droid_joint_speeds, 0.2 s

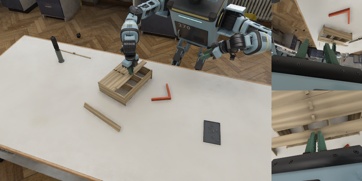R joints 127 14 -105 50 104 -84 127, 669 -157 150, 0 0 -100, -100 6 0, 7. L joints 133 69 -88 112 133 -70 -48, 446 218 302, 0 -70 -71, 100 0 0, 43. Torso joints 374. Base. Camera 1469 439 1107, -54 -38 -75, -56 83 -2

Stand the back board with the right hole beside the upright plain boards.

[-0.03, 0.00, 0.00, 0.00, -0.02, 0.03, 0.00, 1.00, 0.00, 0.00, 0.00, 0.00, 0.00, 0.00, 0.00, 0.60, 0.000, 0.000, 0.000, 0.00]
